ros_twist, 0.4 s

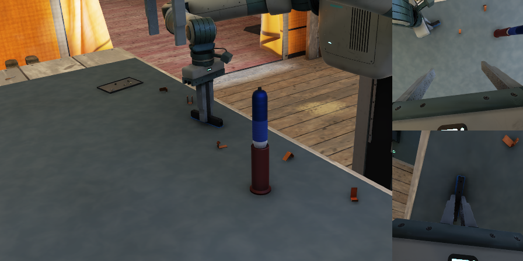R 480 -210 18, 0 0 -100, 97 23 0, 14. L 653 -72 321, 0 0 -100, 0 100 0, 128. Base. Camera 1119 908 573, -43 -80 -42, -86 50 -6

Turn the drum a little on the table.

right_twist: {linear: {x: 0.002, y: 0.000, z: 0.017}, angular: {x: 0.00, y: 0.00, z: -0.25}}
right_gripper: {position: 0.009}
left_twist: {linear: {x: 0.000, y: 0.000, z: 0.000}, angular: {x: 0.00, y: 0.00, z: 0.00}}
left_gripper: {position: 0.128}
cmd_vel: {linear: {x: 0.000, y: 0.000}, angular: {z: 0.000}}
